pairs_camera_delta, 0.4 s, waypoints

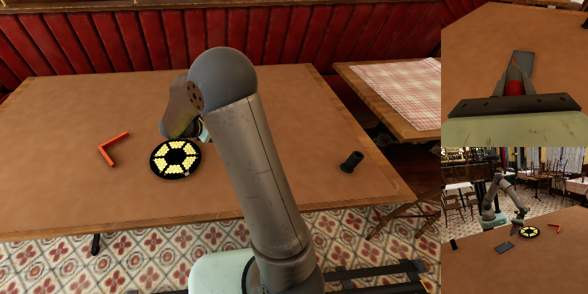R -2 -70 776, 67 -4 74, 60 62 -51, 30. Base. Camera 652, 0 -64 -77

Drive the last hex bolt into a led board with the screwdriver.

position x=-99 y=-28 z=-29 rotation rx=-13.7 ry=-11.5 rz=+18.0 grip=-30 | base forward=+0 left=+0 turn_left=+0.0
